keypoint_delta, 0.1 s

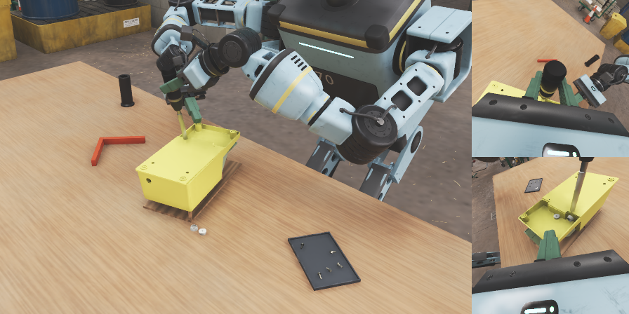R -103 529 1106, 37 48 -79, -90 -2 -43, 0. L -150 390 998, -77 52 38, 34 -17 93, 32. Base. Camera 656, 0 51 86, 100 0 0

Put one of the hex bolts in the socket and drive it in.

R500514497502507506502508506 L497504497496499492503497510 B500500500
